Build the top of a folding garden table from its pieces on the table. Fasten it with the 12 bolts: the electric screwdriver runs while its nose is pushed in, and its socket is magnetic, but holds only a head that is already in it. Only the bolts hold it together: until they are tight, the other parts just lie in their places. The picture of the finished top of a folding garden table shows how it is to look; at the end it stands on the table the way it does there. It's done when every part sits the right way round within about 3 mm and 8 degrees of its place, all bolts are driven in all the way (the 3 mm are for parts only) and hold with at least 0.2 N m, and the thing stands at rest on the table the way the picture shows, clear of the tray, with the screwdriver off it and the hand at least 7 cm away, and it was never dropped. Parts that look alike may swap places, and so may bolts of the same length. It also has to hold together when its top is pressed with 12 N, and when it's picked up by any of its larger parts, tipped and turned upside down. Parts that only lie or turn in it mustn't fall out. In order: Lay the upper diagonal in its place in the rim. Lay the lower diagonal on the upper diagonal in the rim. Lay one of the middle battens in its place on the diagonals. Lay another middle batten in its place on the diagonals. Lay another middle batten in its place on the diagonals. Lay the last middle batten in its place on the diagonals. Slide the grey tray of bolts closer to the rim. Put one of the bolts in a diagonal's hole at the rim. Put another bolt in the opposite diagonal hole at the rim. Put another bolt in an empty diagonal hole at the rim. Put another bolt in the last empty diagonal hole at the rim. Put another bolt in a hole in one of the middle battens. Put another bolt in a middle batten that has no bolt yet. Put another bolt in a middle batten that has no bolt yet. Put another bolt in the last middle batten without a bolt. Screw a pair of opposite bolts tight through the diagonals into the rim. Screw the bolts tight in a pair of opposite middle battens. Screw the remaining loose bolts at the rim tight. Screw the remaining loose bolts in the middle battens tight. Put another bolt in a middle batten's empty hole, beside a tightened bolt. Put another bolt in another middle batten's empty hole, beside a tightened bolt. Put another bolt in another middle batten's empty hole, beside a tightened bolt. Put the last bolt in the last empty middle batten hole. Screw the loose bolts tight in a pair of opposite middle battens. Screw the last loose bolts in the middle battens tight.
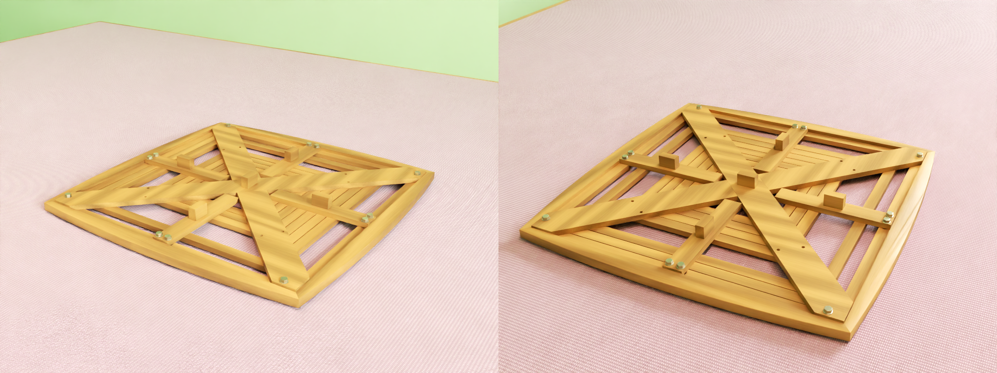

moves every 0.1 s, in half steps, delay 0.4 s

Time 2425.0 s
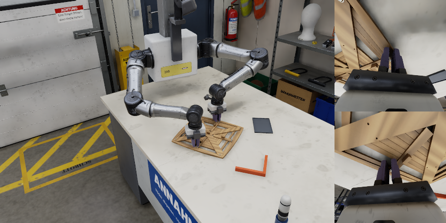C530 R525718535500600499599500515010e449670567 L559719592501600501595499533010e626643631

R496498484500388500500e500492496 L496502490500412500500
R498502484502388500500 L498502492500440500500e498506496
R498500486502390500500e506492496 L498498498500476500496
R500496490500426500500 L500498500
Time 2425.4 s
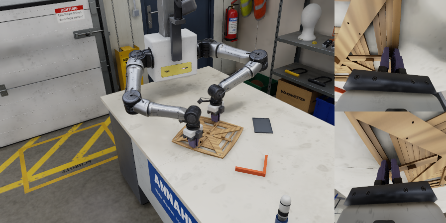C530 R523718534501600500564500577010e447667566 L557719590500600502560499580010e625645630

R502498494498472500500
hold
R500500502500500500496
hold
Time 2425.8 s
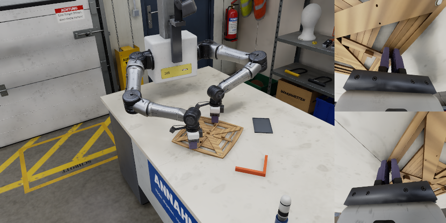C530 R522718532501600501484499599010e447666565 L557719589500600501520499598010e624646629

hold
R500500500
hold
hold
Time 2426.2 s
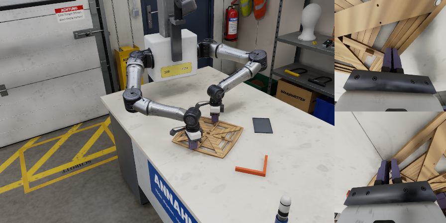C530 R522718531501600501472499596010e448664565 L557718588500600501520499598002e623645629

L500504502500504500500
L502504504500532500500
R500500500500504500500 L504504510500568500500
R500500506500538500500 L506504510500588500500
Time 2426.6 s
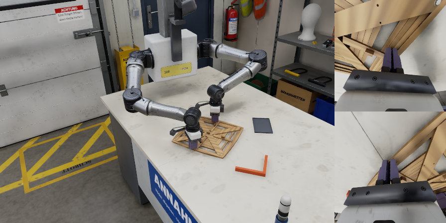C530 R522718531501600501472499596005e448664565 L557718588500600501520499598002e623645629

R500500512500582500500 L508506510502594500500
R502500514500606500500 L510506508502594500500
R504500514500612498500 L510506506500590500500
R508500514500612498500 L508506504500562500500
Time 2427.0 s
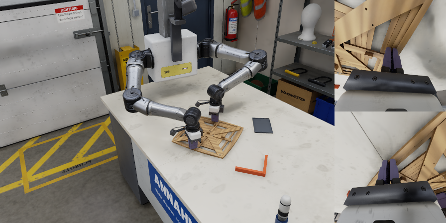C530 R522718531501600501473499596005e448664565 L557718589500600501543499590002e624645630

R510500512500612500500 L504506502502524500508
R514500508500612500500
R514500506500610500500 L502504500500502500500
R510500504500574500500
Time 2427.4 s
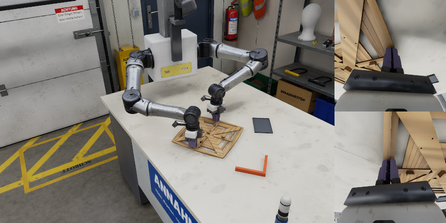C530 R522718533501600500544499590005e446667566 L559718592501600501591499542002e625644631

R504500500500528500515 L500504500500498500500
R500500500500504500505 L496500498500470500500e496498496
R500500500500500500500 L492500496500434500500
L490500494500416500500
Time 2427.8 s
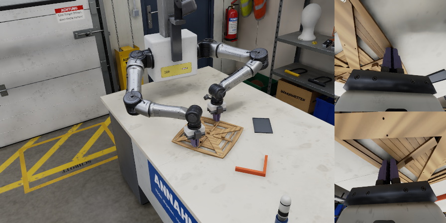C530 R525718535501600500597499526005e448670566 L559719592501600501595498532008e626644631

R500502500500496500500 L492500492500412500506e494508494
R494500498500460500500 L494500490500410500500
R488500496500416500500 L494500490500410500500
R486500492500394500500 L496500490500412500500e496508496
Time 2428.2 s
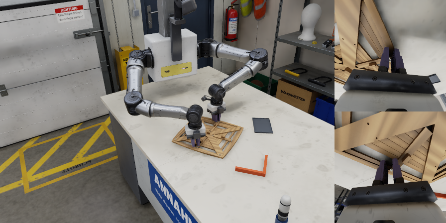C530 R525718535501600499599499514019e449670567 L559719592501600501584498554010e625644631

R488500490500390500506 L498498488500414500500
R492500486500388500500 L500500492500442500500
R494498484500388500500 L500500498500478500500
R496500484500388500500
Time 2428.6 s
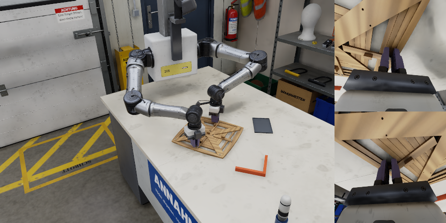C530 R524718535501600500585499553010e447668566 L557719589500600502523499597016e624647629

R500500484500392500500 L500500500
R502500490500426500500
hold
R500500500500494500500
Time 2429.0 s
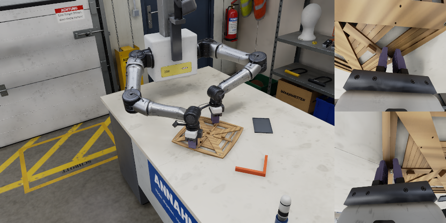C530 R522718532501600500515499599016e447665565 L557719587499600501488499599016e623648629

hold
hold
hold
hold
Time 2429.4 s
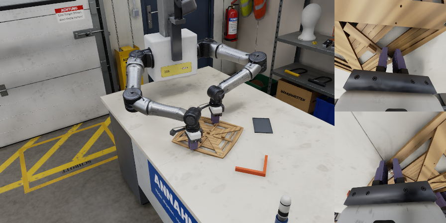C530 R522718531501600501473499596016e448664565 L557719587499600501489499599016e623648629

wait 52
R500500502500512500500 L500500502500512500500
R500500506500528500494 L500500504500530500494
R500500506500536500500 L502500506500540500500
R502500506500534500490 L500500506500542502490e502490502
R502500504500524500500e498506500 L500500504500530502500
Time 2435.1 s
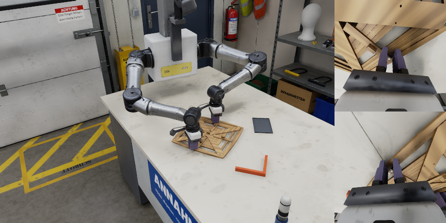C530 R522718531501600501472499596016e448664565 L557719587499600501489499599016e623648629

L500500502
hold
hold
R500500498500500500497
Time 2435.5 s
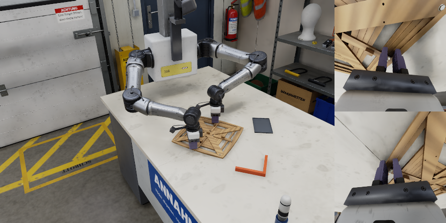C530 R522718532501600501495499600012e447664565 L557719588499600502515498599016e624647630

hold
R500500504500534500500 L502500502500528500500e500490500
R500500510500578500508 L504500508500566500500
R504500512500602500500 L504500510498586500500
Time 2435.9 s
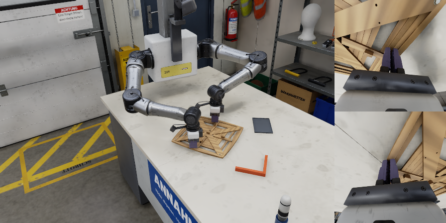C530 R522718532501600501500499600005e447665565 L557719589499600502521499598005e624647630

R508500512500608500500 L506502510498590500500
R510500512500610500500 L508500510500590498500
R512500510500608500500 L510500508502588498500e504486502
R510500506500578500500 L508500506502562500500
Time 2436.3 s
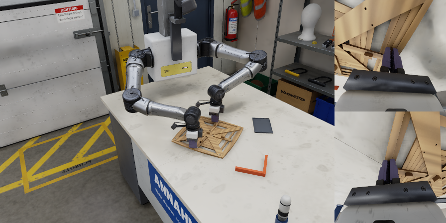C530 R522718533501600500528499596004e447665566 L557719590499600502543499590005e624646630

R504500502500532500514 L504500502500526500505
R500500500500506500505
R500500500
hold
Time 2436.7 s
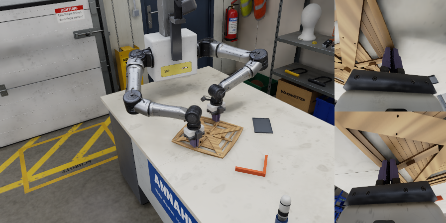C530 R524719534501600500590499544005e448668566 L559719592501600501591499542005e625644631

hold
hold
hold
hold
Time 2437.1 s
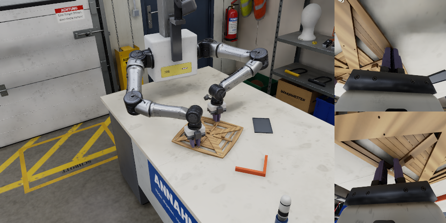C530 R525718535500600499595500531019e448669566 L559719592501600501595499531005e626644631

hold
R496500498500472500500 L496500498500472500500
R492500496500434500500 L492500496500434500500
R490500492500414500500 L490500494500414500500e496506494
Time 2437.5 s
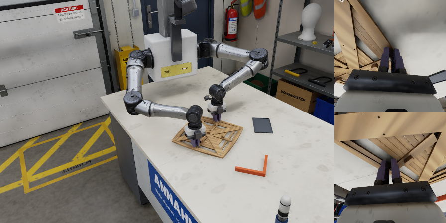C530 R525718535500600500595500531010e449669566 L559719592501600501595499532010e626644631

R492500490500410500500 L492500492500410500500
R494498490500410500500 L494498490500410500500
R496498490500410500500 L496498490500410500500
R496500494500436500500 L498500492500436500500e496502496
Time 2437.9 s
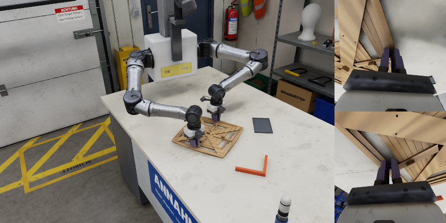C530 R524718534501600500580500560010e448668566 L558719592500600502580499560010e625645631

R498500498500474500496 L498500496500474500496
hold
L500502502
hold
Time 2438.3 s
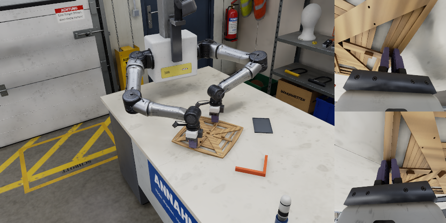C530 R523718533501600500526500596010e447666565 L557719589499600501526499597010e624647630

hold
hold
hold
R502502502500524500500 L502500502500524500500
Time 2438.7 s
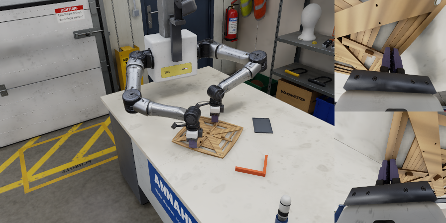C530 R522718533501600500521500598005e447666565 L557719589499600501520499598005e624646629

R502502508500556500500 L504502506500556500500
R504502508500576498500 L504502508500574500500
R506500508500580500500 L506502510500578500500
R504500506500556500500 L504500506500556500500e504490504
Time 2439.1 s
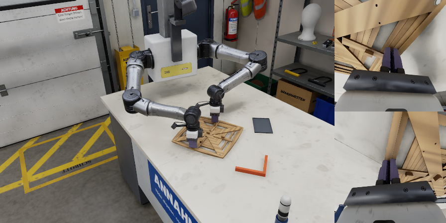C530 R523718533501600500528500596005e447666565 L557719589500600501527499596005e624646630

R502500502500522500505e502502502 L502500504500524500505
hold
hold
hold
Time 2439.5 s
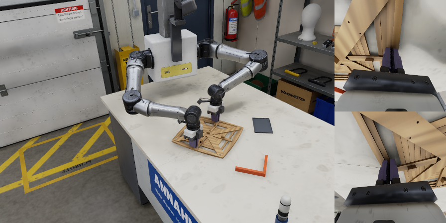C530 R523718534501600500570500572005e447668566 L558719591500600501569499572005e625646630

hold
hold
L500498498
R498500498500476500500 L498498496500476500500
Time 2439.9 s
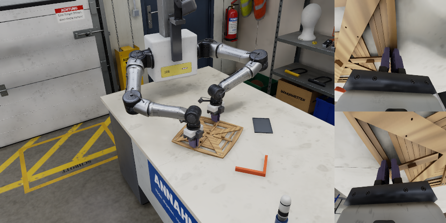C530 R523718534501600500573500568010e447668566 L558719591500600501573499568010e625645631

R496500494500442500506 L496500494500442500506e494500494
R494498490500424500500 L494502492500424500500
R496498490500420500500 L494500490500420500500
R498500490500420500500 L498500488500420500500
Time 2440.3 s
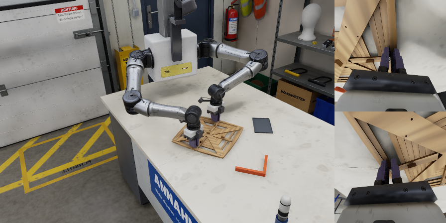C530 R524718534501600500571500570010e447668566 L558719591500600501571499570010e625645631

R500500490500420500500 L500500488500420500500e498504498
R500500494500444500500 L500500494500444500500
R500500496500478500500 L500500498500478500500
hold
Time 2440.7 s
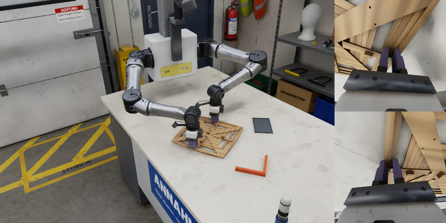C530 R522718532501600500515500599016e447665565 L557719588499600501514499599016e624647630

hold
L500500500500500500500
R500500500
hold
